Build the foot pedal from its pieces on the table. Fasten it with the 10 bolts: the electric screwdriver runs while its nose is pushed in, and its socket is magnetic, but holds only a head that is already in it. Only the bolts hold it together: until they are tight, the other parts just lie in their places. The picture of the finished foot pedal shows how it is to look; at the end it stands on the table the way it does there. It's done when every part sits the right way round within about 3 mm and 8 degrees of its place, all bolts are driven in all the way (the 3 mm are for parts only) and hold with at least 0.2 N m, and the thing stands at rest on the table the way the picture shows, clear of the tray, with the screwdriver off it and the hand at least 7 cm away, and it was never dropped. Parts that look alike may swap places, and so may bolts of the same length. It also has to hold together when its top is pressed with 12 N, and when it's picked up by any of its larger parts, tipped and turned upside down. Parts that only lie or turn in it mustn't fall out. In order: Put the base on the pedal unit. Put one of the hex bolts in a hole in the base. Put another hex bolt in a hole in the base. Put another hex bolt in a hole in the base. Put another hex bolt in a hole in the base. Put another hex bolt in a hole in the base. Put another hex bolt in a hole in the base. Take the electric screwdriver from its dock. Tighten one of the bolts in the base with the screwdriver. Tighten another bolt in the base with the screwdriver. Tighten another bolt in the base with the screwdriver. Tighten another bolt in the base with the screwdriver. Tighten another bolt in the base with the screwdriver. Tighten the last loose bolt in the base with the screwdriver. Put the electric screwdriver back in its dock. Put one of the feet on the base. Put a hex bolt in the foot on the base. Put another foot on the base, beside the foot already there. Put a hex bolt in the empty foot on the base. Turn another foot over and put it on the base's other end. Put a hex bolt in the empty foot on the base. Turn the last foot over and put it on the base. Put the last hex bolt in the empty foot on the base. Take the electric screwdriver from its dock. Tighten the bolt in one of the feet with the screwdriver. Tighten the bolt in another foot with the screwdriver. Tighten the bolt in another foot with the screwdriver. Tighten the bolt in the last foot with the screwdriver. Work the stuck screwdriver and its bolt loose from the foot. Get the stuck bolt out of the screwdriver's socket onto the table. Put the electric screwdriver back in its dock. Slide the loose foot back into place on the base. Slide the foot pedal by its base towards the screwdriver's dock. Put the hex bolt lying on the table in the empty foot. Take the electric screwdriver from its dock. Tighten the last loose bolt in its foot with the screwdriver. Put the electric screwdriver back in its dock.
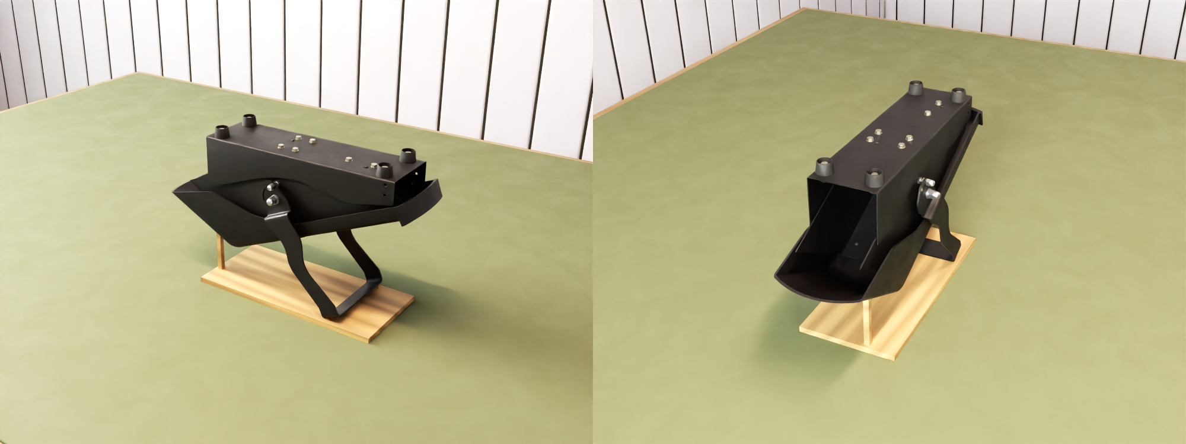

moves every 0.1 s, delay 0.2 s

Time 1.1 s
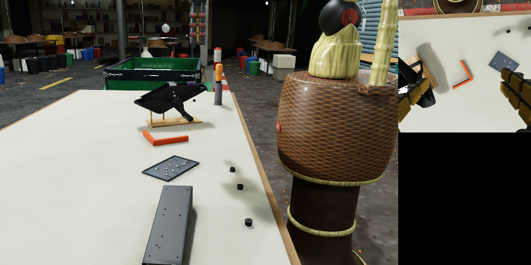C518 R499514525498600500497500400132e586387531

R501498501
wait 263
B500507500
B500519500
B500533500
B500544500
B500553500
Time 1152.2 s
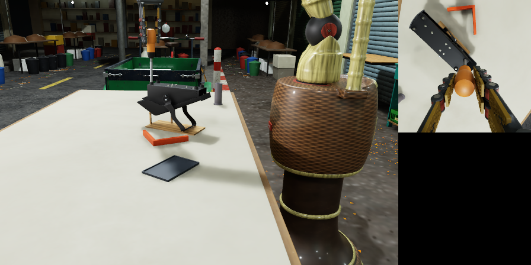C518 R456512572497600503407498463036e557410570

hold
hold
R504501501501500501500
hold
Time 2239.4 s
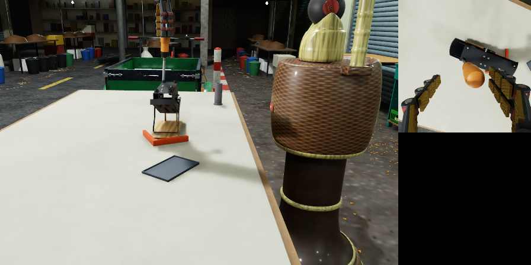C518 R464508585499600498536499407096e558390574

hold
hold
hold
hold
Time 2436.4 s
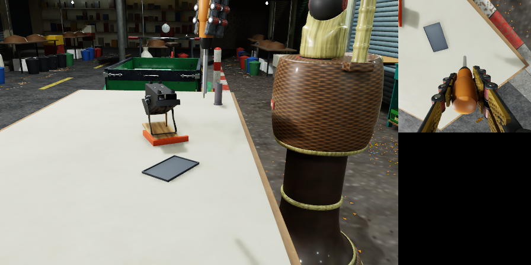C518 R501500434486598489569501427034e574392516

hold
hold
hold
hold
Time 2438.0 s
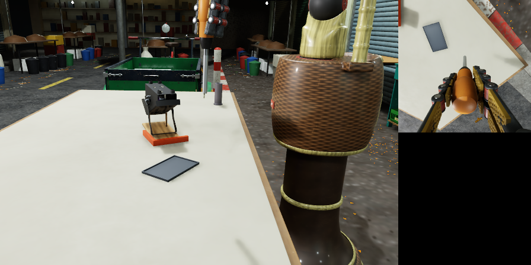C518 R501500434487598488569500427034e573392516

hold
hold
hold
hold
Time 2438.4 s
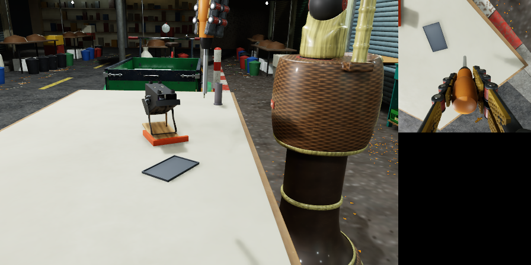C518 R501500434487598488569500427034e573392516

hold
hold
hold
hold
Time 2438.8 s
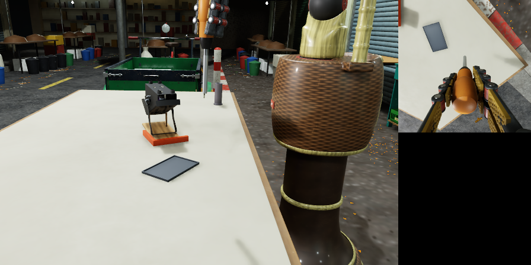C518 R501500434487598488569500427034e573392516

hold
hold
hold
hold
hold
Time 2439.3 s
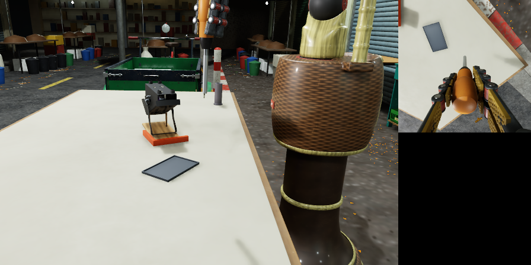C518 R501500434487598488569500427034e573392516

hold
hold
hold
hold
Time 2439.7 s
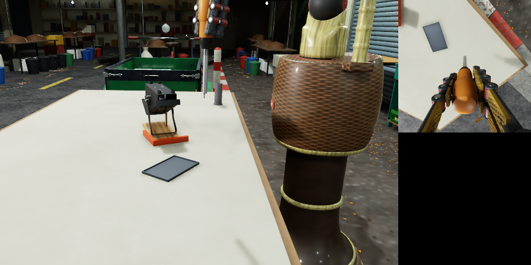C518 R501500434487598488569500427034e573392516

hold
hold
hold
hold
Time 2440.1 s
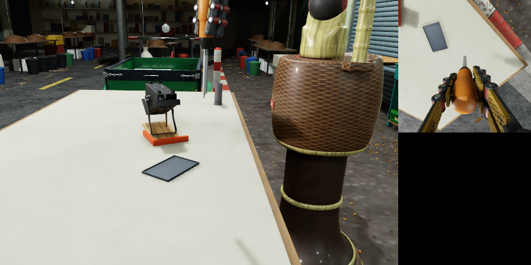C518 R501500434487598488569500427034e573392516

hold
hold
hold
hold
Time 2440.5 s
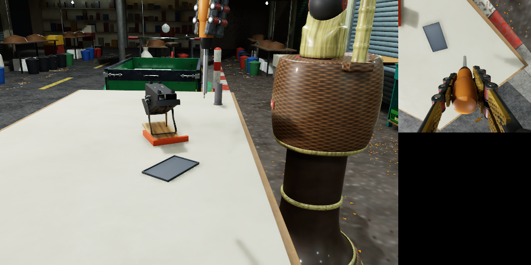C518 R501500434487598488569500427034e573392516

hold
hold
hold
hold
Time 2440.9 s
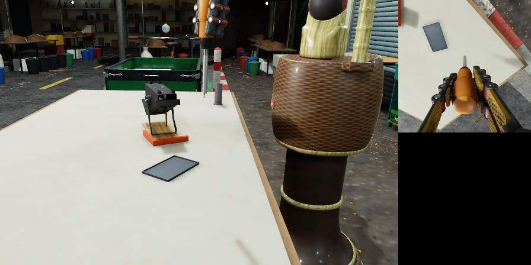C518 R501500434487598488569500427034e573392516

hold
hold
hold
hold
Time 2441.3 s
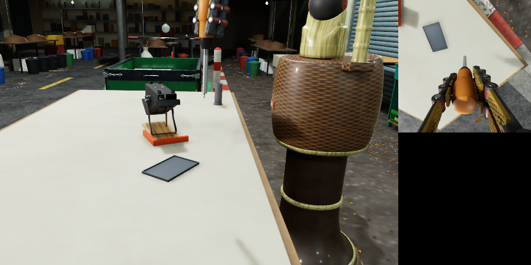C518 R501500434487598488569500427034e573392516

hold
hold
hold
hold
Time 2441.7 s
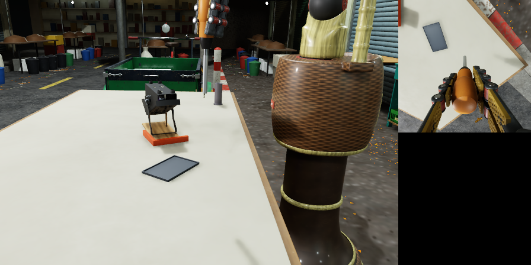C518 R501500434487598488569500427034e573392516

hold
hold
hold
hold
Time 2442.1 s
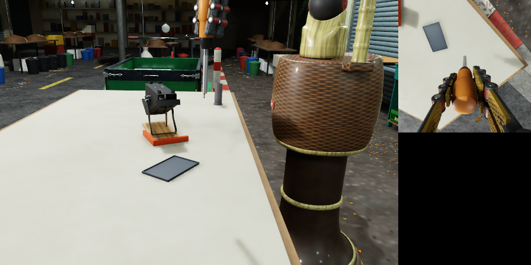C518 R501500434487598488569500427034e573392516

hold
hold
hold
hold
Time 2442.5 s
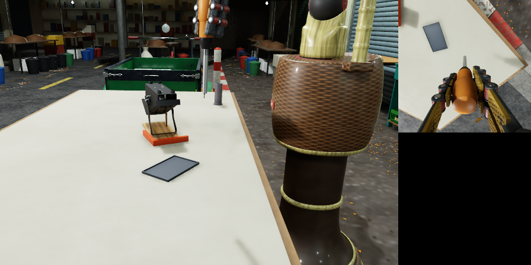C518 R501500434487598488569500427034e573392516

hold
hold
hold
hold
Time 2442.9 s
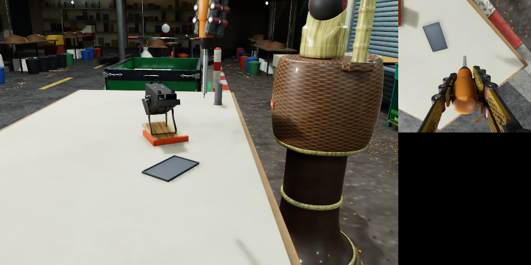C518 R501500434487598488569500427034e573392516

hold
hold
hold
hold
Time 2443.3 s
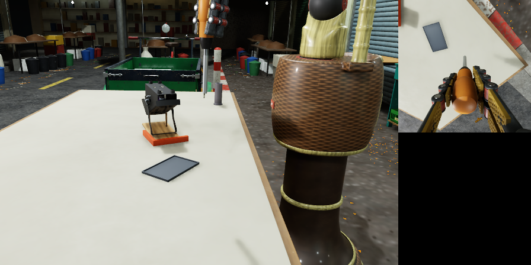C518 R501500434487598488569500427034e573392516

hold
hold
hold
hold
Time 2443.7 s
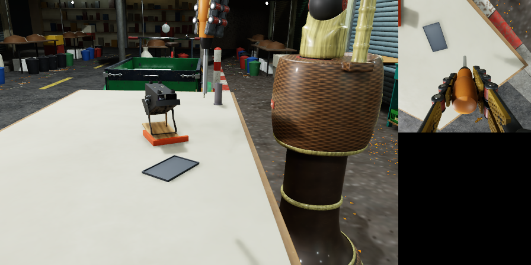C518 R501500434487598488569500427034e573392516

hold
hold
hold
hold
